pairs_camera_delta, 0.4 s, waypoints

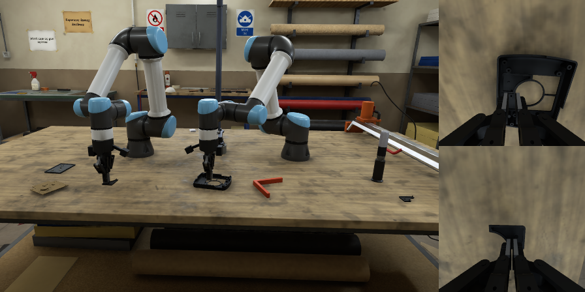R -436 116 1143, -1 97 26, -10 26 -96, 1. L -40 112 1198, 1 96 28, 17 -28 94, 10. Camera 1260, 1 -96 -28

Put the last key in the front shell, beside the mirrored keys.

R: position x=+72 y=-16 z=+41 rotation rx=-0.7 ry=-31.7 rz=-8.5 grip=-1 | L: position x=+66 y=-3 z=-14 rotation rx=+0.5 ry=-8.7 rz=-2.4
